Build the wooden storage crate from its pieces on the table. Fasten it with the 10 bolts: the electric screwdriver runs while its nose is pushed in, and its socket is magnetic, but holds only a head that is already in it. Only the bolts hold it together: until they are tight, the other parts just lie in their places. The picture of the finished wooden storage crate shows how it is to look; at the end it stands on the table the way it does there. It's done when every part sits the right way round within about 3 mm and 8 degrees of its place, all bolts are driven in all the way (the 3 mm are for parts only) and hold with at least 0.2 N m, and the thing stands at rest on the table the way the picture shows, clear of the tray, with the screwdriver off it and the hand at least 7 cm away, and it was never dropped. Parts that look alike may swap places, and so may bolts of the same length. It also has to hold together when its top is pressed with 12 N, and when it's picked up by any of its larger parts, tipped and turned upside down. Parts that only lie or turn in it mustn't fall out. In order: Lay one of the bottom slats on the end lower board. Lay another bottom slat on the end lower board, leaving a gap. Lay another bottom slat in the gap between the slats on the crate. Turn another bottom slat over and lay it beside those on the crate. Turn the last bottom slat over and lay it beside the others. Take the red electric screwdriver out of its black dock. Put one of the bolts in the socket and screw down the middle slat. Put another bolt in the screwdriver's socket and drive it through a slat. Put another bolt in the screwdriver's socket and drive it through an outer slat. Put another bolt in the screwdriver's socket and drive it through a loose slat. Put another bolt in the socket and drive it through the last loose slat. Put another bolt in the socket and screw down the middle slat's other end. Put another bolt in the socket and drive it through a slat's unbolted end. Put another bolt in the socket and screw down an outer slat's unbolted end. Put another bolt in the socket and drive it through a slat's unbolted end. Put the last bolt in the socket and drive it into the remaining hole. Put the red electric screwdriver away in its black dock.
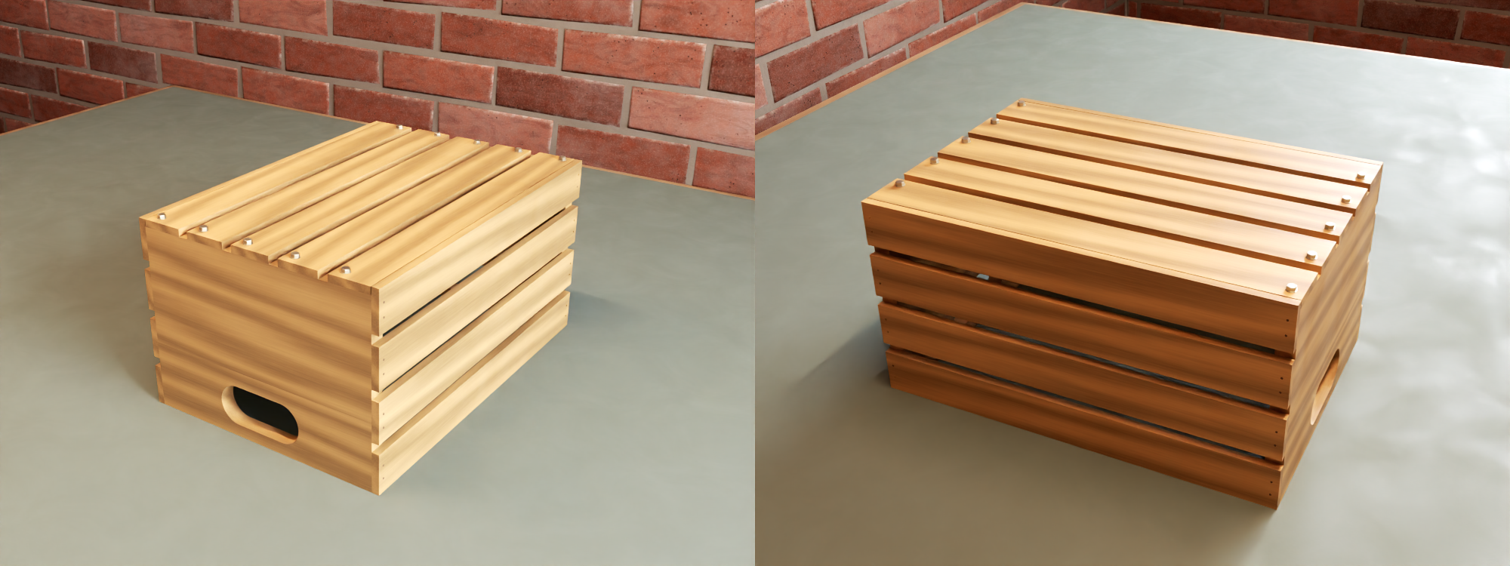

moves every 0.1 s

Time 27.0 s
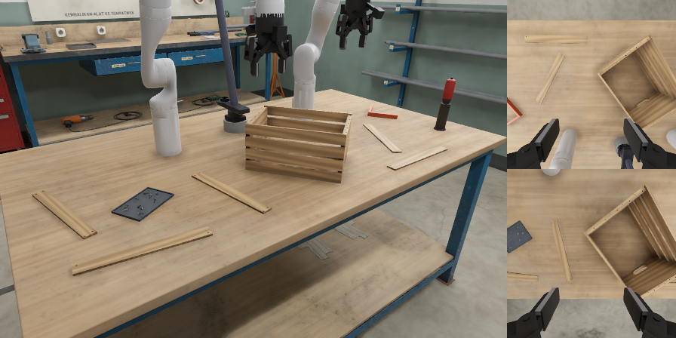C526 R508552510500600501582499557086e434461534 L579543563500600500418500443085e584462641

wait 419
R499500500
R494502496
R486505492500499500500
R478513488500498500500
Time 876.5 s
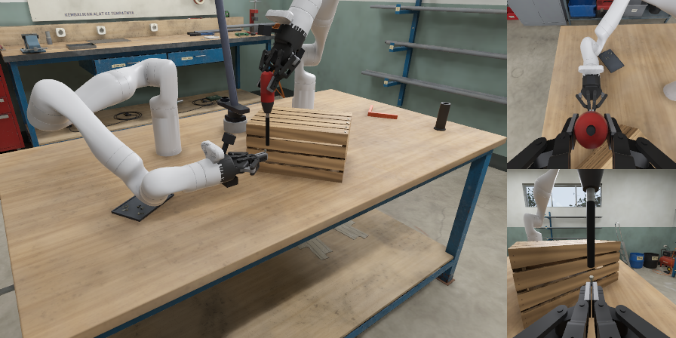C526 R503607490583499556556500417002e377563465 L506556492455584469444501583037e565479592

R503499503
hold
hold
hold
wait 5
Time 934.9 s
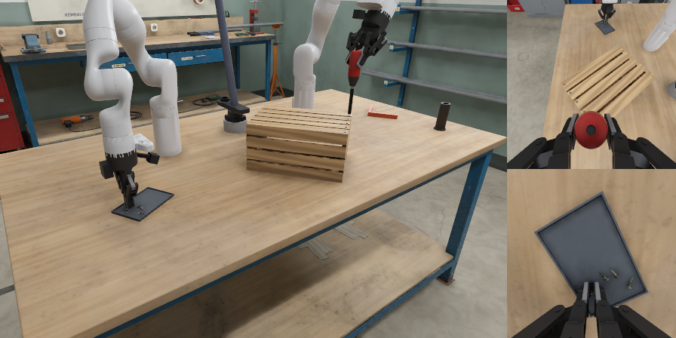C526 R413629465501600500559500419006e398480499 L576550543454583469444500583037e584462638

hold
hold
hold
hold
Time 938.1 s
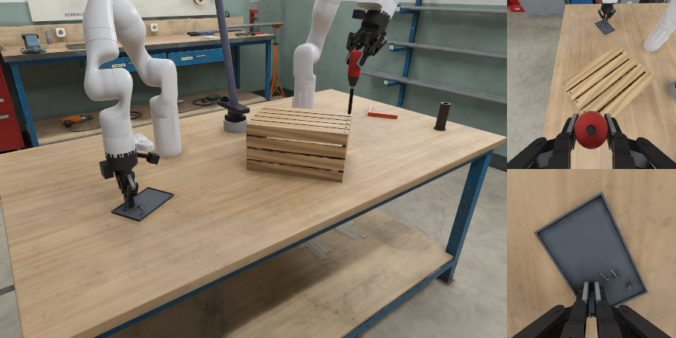C526 R413629465501600500559500419006e398480499 L576550543454583469444500583037e584462638

hold
hold
hold
hold
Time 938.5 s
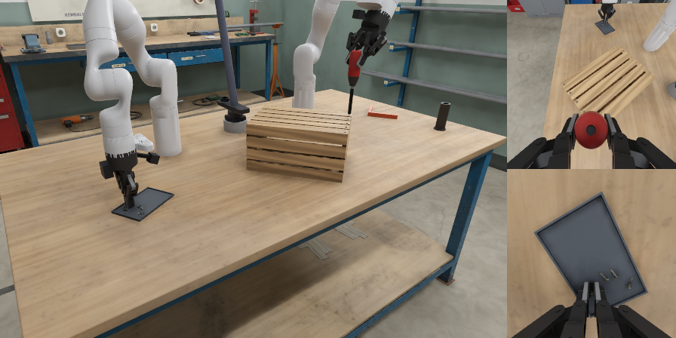C526 R413629465501600500559500419006e398480499 L576550543454583469444500583037e584462638

hold
hold
hold
hold
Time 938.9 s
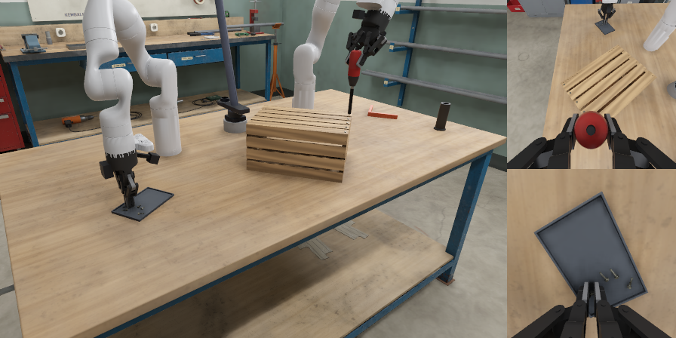C526 R413629465501600500559500419006e398480499 L576550543454583469444500583037e584462638

hold
hold
hold
hold
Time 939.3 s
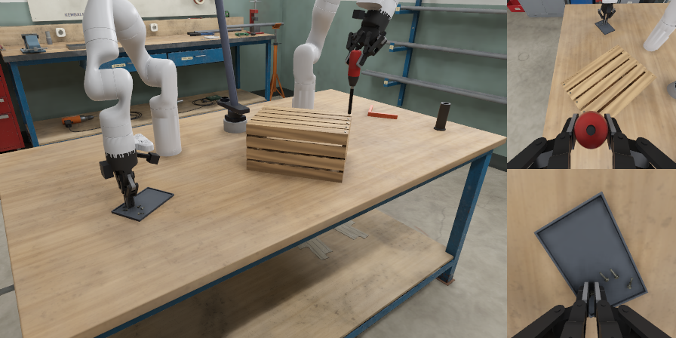C526 R413629465501600500559500419006e398480499 L576550543454583469444500583037e584462638

hold
hold
hold
hold
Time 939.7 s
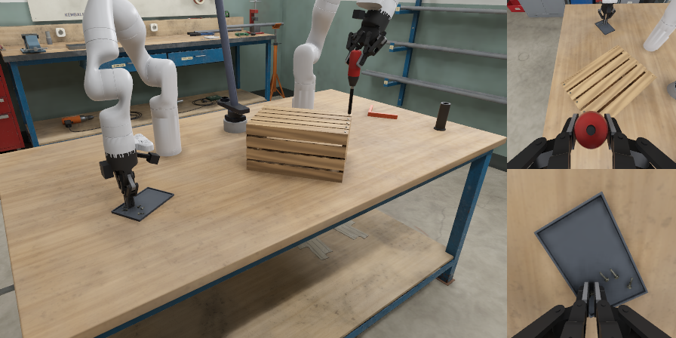C526 R413629465501600500559500419006e398480499 L576550543454583469444500583037e584462638

hold
hold
hold
hold
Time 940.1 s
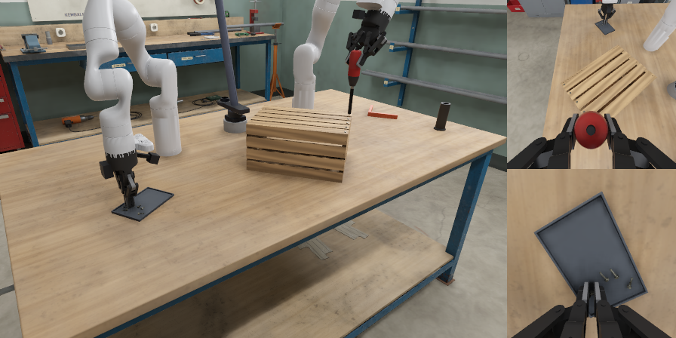C526 R413629465501600500559500419006e398480499 L576550543454583469444500583037e584462638

hold
hold
hold
hold
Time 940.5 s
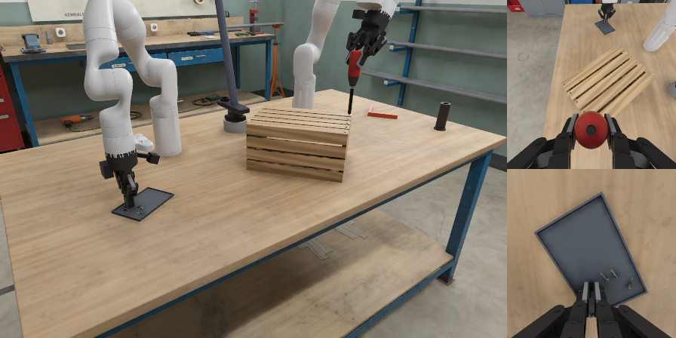C526 R413629465501600500559500419006e398480499 L576550543454583469444500583037e584462638

hold
hold
hold
hold
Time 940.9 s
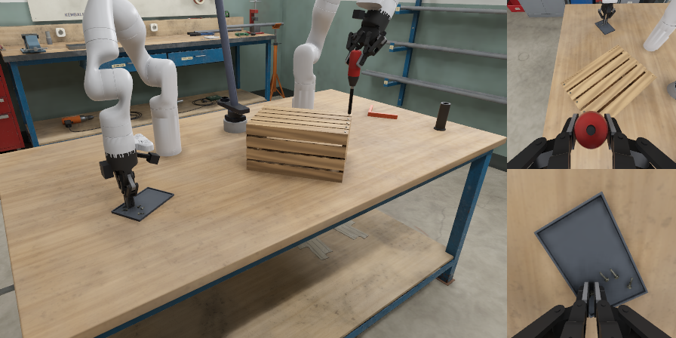C526 R413629465501600500559500419006e398480499 L576550543455584469444500583037e584462638

hold
hold
hold
hold
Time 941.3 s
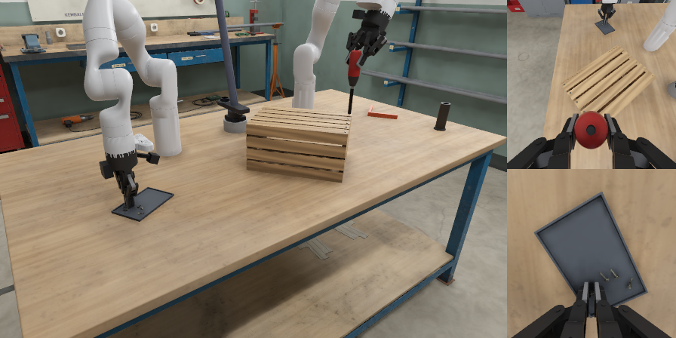C526 R413629465501600500559500419006e398480499 L576550543454583469444500583037e584462638

hold
hold
hold
R500499500
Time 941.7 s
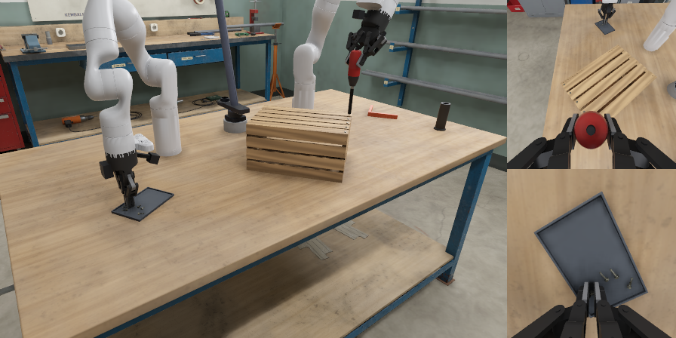C526 R413629465501600500559500419006e398480499 L576550543454583469444500583037e584462638

R500495500
R502493502
R507495507
R512499513 L501507500
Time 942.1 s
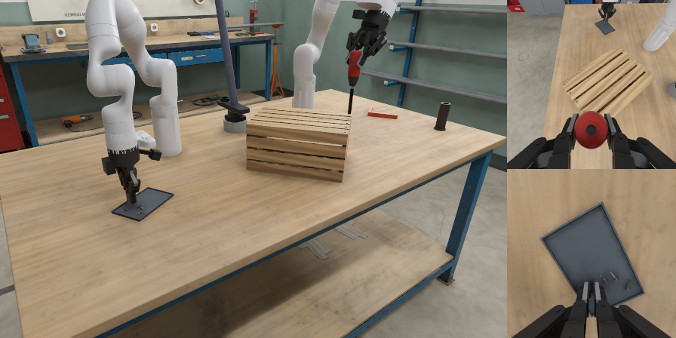C526 R415627468501600500559500419006e399479501 L576550543454583469444500583037e584462638

R514499513
R513500513
R513500513
R513500514
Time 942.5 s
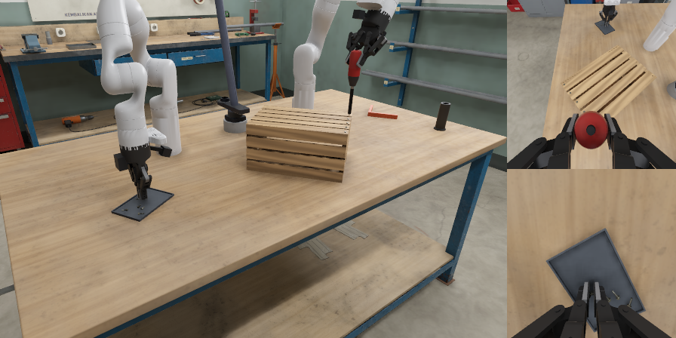C526 R420627473501600500558500419006e403477502 L576550543454583469444500583037e584462638

R514499513
R512501512
R507504506
R502506501
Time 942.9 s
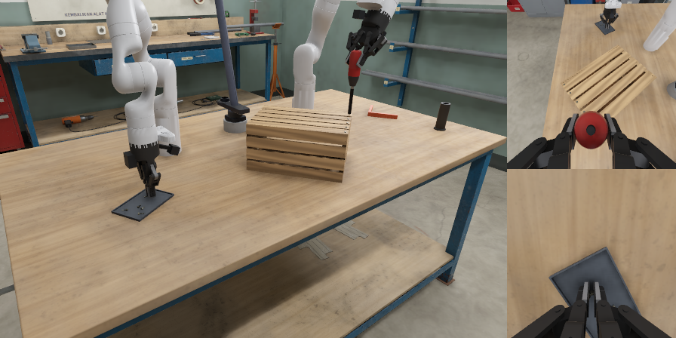C526 R425628477501600500559499419006e408476503 L576550543454583469444500583037e584462638

R500505501
R500503500500500500507
R500502500
R500501500
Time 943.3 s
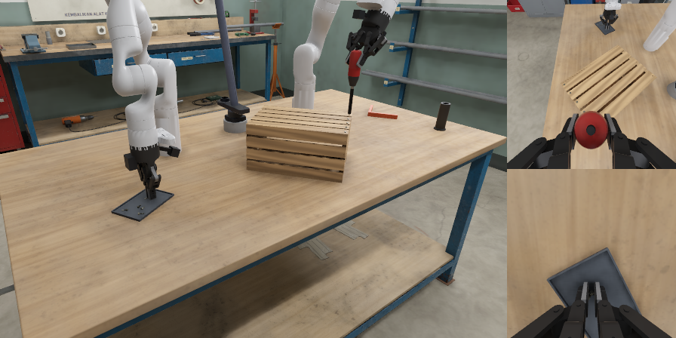C526 R425629477501600500559500419014e409477501 L576550543454583469444500583037e584462638

L500506501
hold
hold
R500499500 L501506500
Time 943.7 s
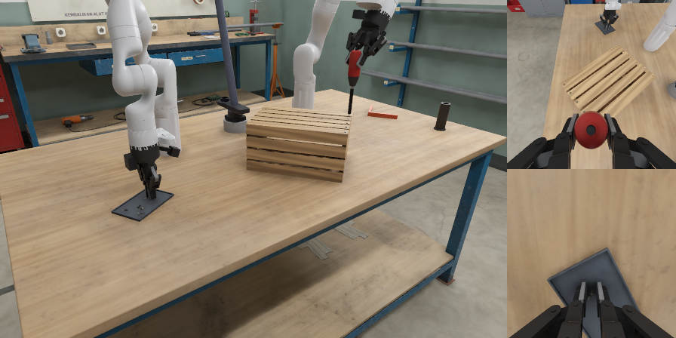C526 R425629477501600500559500419013e409477501 L576550543455583469444501583037e584462638

R500495500
R498491498500500500503
R493487493
R488486490
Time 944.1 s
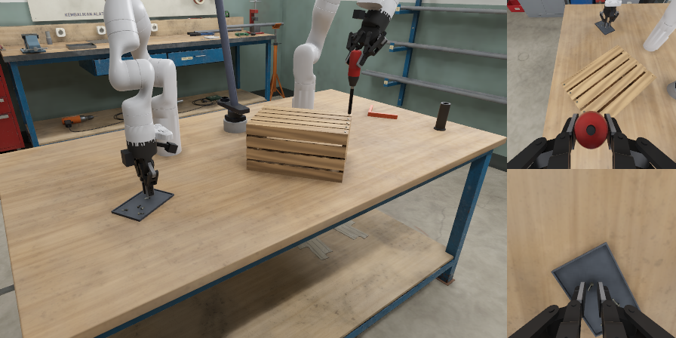C526 R423624475501600500559499419016e406475504 L576550543454583469444500583037e584462638

R486484487500500500494
R488487490
R493493494
hold
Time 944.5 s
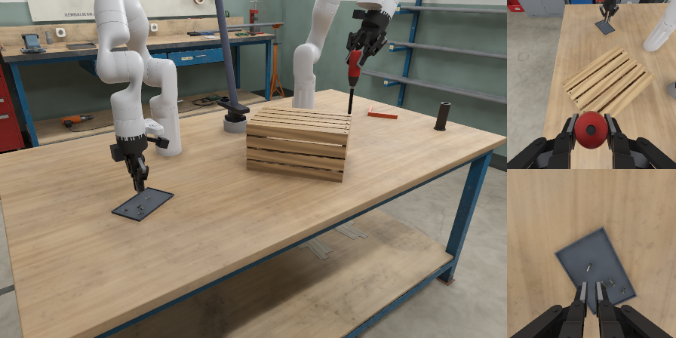C526 R419620472501600500559500419011e402473508 L576550543454583469444500583037e584462638

hold
hold
hold
hold
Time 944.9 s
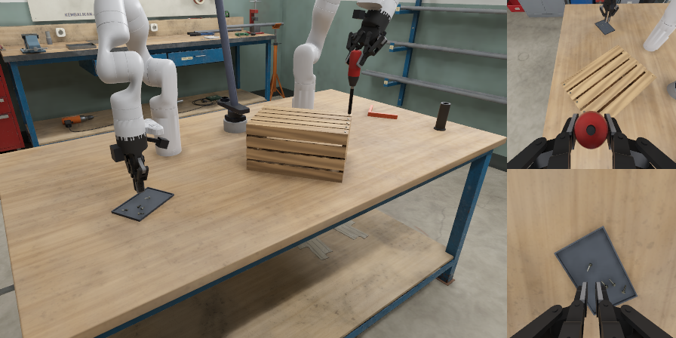C526 R419620472501600500559500419011e402473508 L576550543454583469444500583037e584462638

hold
hold
hold
hold
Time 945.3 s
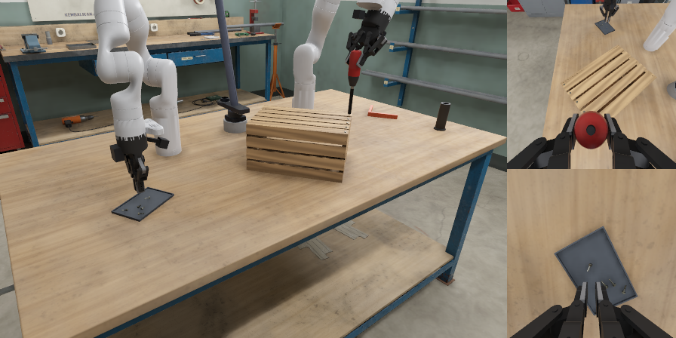C526 R419620472501600500559500419011e402473508 L576550543454584469444500583037e584462638

hold
hold
hold
hold
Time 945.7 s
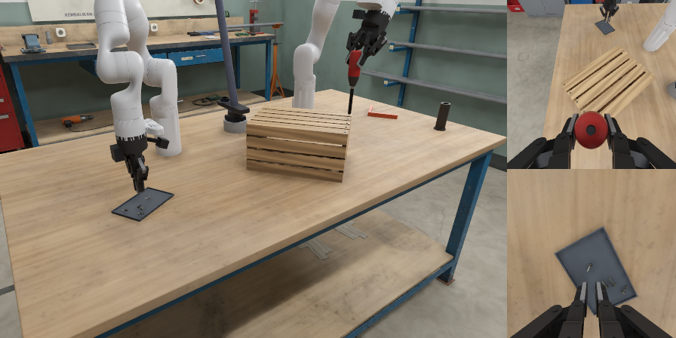C526 R419620472501600500559500419011e402473508 L576550543454583469444500583037e584462638

hold
hold
hold
hold
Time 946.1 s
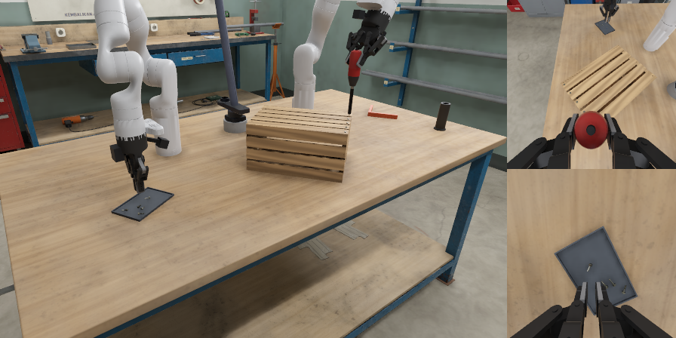C526 R419620472501600500559500419011e402473508 L576550543454583469444500583037e584462638

L501507501
hold
hold
hold
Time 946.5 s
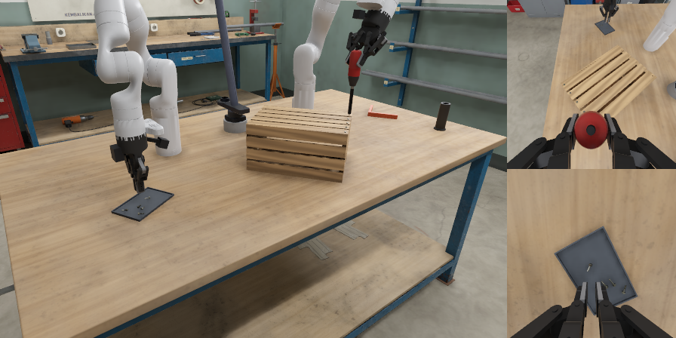C526 R419620472501600500559500419011e402473508 L576550543454583469444500583037e584462638

L500507500
hold
hold
hold
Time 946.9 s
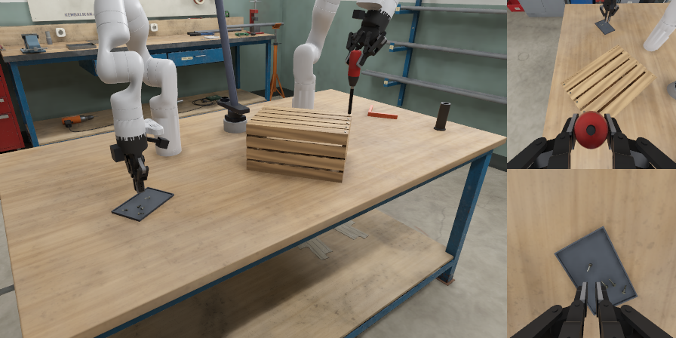C526 R419620472501600500559500419011e402473508 L576550543455584469444500583037e584462638

hold
hold
hold
hold
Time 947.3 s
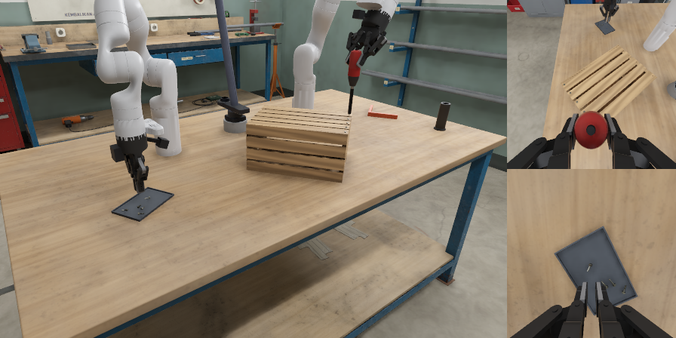C526 R419620472501600500559500419011e402473508 L576550543454584469444500583037e584462638

hold
hold
hold
hold
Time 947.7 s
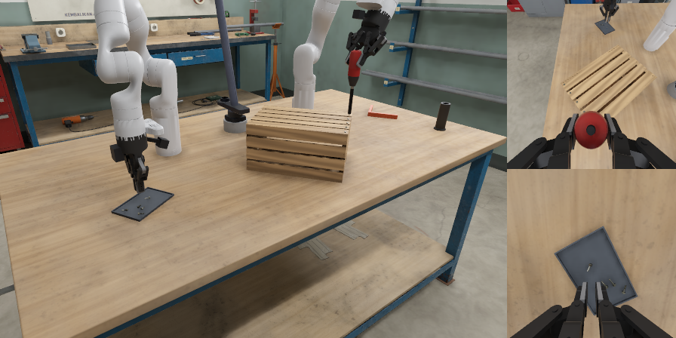C526 R419620472501600500559500419011e402473508 L576550543455584469444500583037e584462638

hold
hold
hold
hold
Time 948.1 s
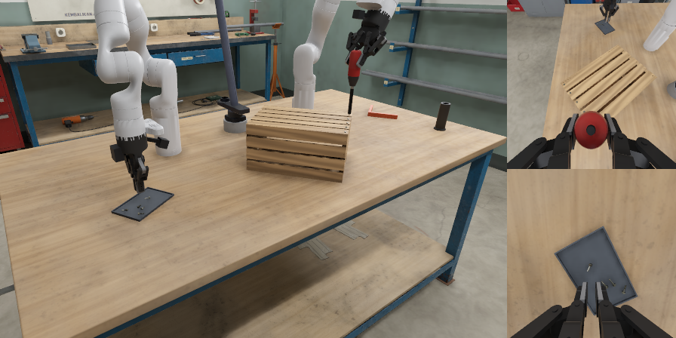C526 R419620472501600500559500419011e402473508 L576550543455584469444500583037e584462638

hold
L501506501
hold
hold
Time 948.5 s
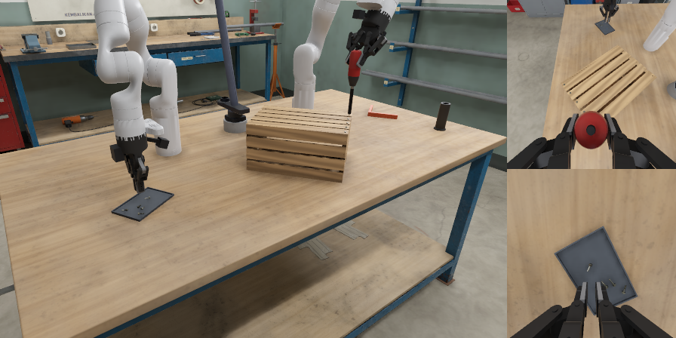C526 R419620472501600500559500419011e402473508 L576550543454583469444500583037e584462638

hold
hold
hold
hold
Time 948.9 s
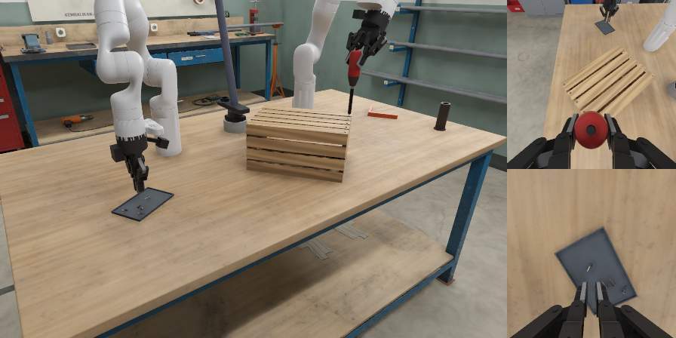C526 R419620472501600500559500419011e402473508 L576550543454583469444500583037e584462638

hold
L501507500
hold
hold
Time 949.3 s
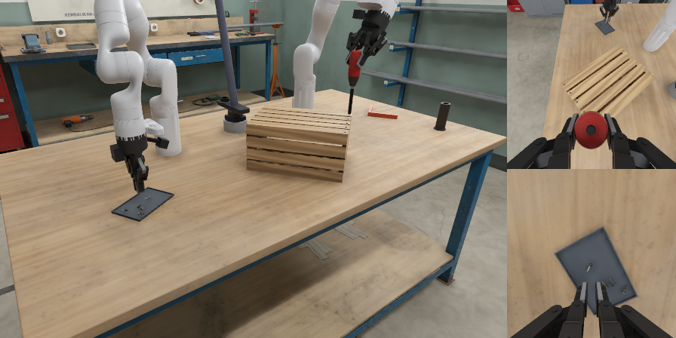C526 R419620472501600500559500419011e402473508 L576550543454583469444500583037e584462638

hold
hold
hold
hold
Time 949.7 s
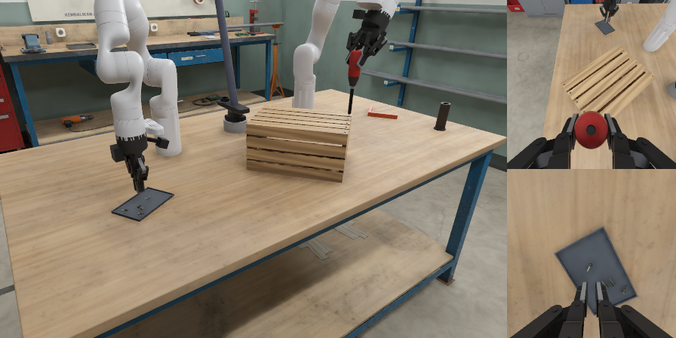C526 R419620472501600500559500419011e402473508 L576550543454583469444500583037e584462638

L500506501
hold
hold
hold
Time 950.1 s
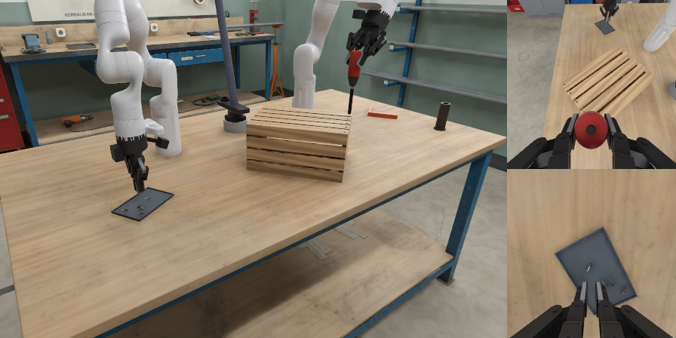C526 R419620472501600500559500419011e402473508 L576550543454583469444500583037e584462638

hold
hold
hold
hold
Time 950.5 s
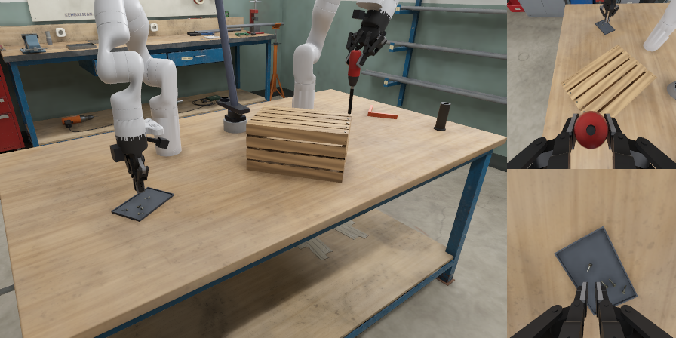C526 R419620472501600500559500419011e402473508 L576550543455583469444500583037e584462638

hold
hold
R500501500500502500500
R500503501500506500500
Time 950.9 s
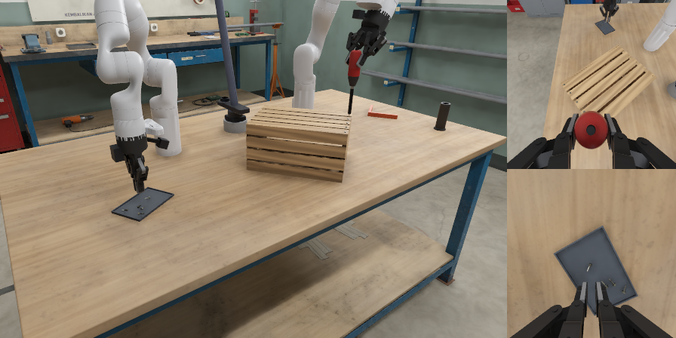C526 R419620472501600500557500418011e402473508 L576550543454583469444500583037e584462638

R500505503500509500500
R501505503500509500500 L501507500
R501505502499509500500
R501505502500510500500
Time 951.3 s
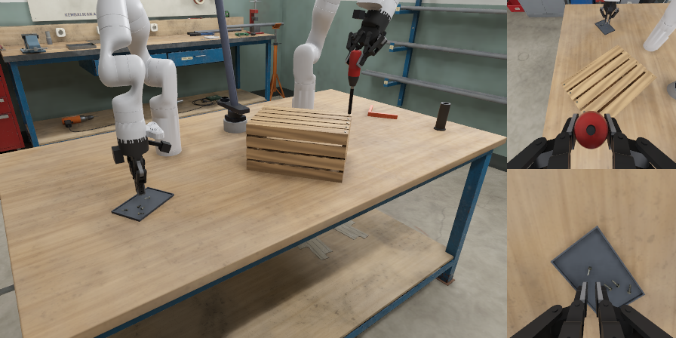C526 R419622473501600500546499411011e404474507 L576550543454583469444500583037e584462638

R500506503500510500500
R500506502500509500500
R500505503500509500500
R500504502499509500500
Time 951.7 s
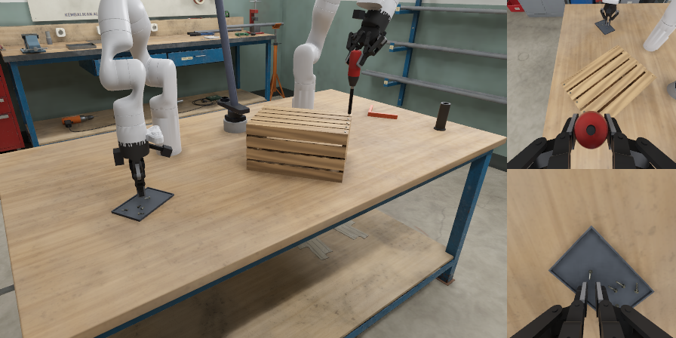C526 R419625474501600500532499405011e406475505 L576550543454583469444500583037e584462638

R500505503500509500500
R500505502500509500500
R501505501
R500505501
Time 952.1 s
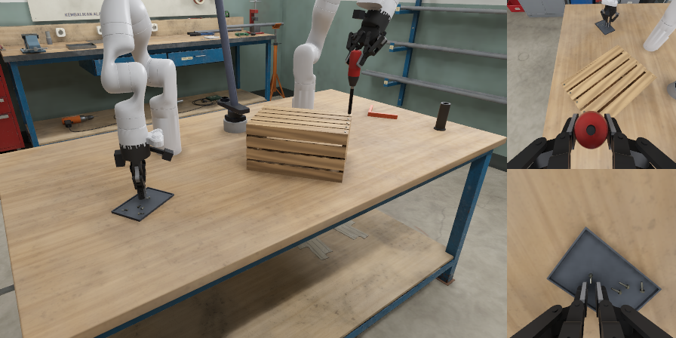C526 R419627475501600499522499402011e408475503 L576550543454583469444500583037e584462638

R500506501
R500506500
R500505500
R500500500
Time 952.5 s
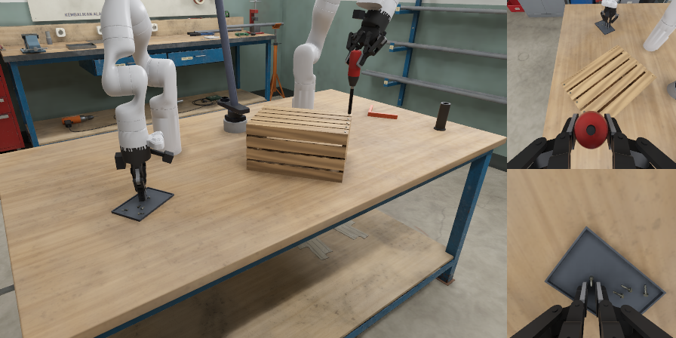C526 R420629475501600499523499403011e408476502 L576550543454583469444500583037e584462638

hold
hold
hold
hold
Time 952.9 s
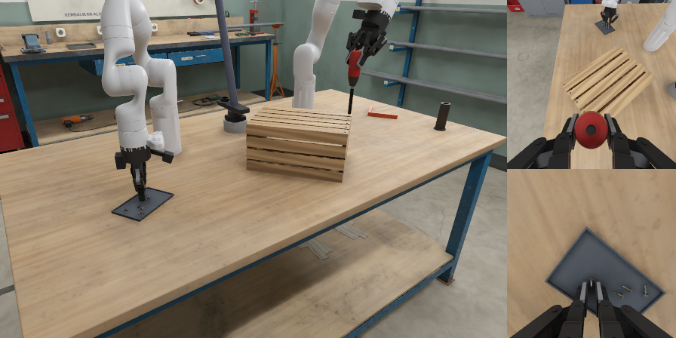C526 R420629475501600499522499403011e408476502 L576550543454583469444500583037e584462638

hold
hold
L501506501
hold
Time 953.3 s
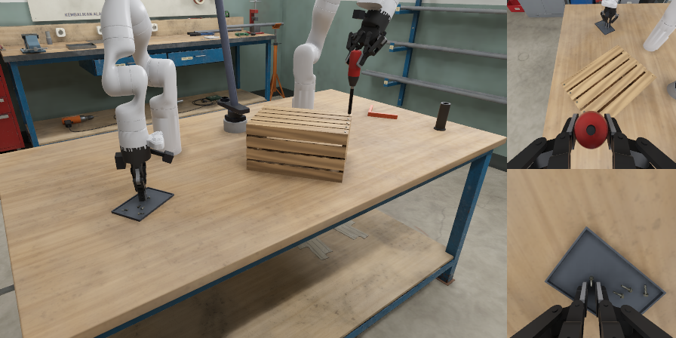C526 R420629475501600499522499403011e408476502 L576550543454583469444500583037e584462638

hold
hold
hold
hold
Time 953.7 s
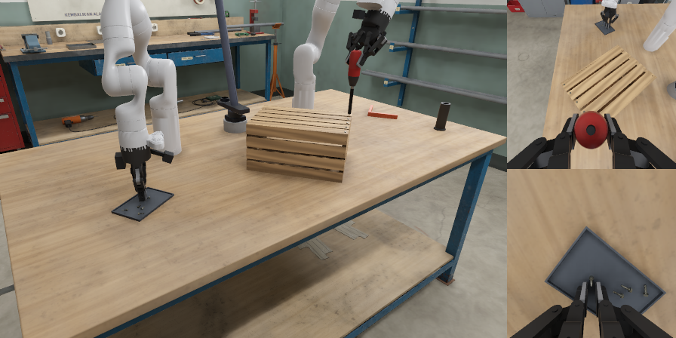C526 R420629475501600499522499403011e408476502 L576550543454583469444500583037e584462638

hold
hold
hold
hold
